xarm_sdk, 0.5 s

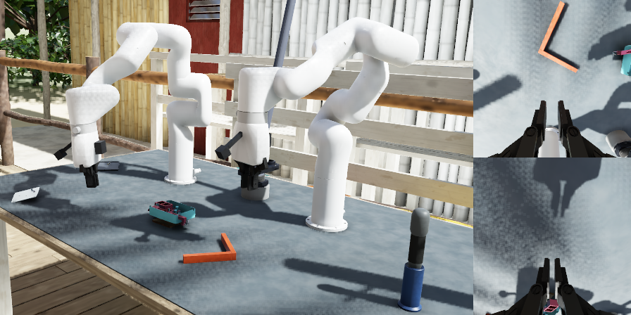R 502 -251 105, -9 7 -99, -85 -52 4, 7. L 369 271 190, 0 0 -100, -14 -99 0, 17. Camera 1287 1016 518, -74 -64 -22, -66 75 4
right.set_servo_cartesian([501.9, -250.9, 104.7, 177.8, 6.1, -58.8])
right.set_gripper_position(66)
left.set_servo_cartesian([369.2, 271.3, 189.9, 179.8, 0.2, -7.8])
left.set_gripper_position(163)

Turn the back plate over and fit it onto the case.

right.set_servo_cartesian([534.3, -366.0, 104.6, 178.4, 9.0, -47.8])
right.set_gripper_position(81)
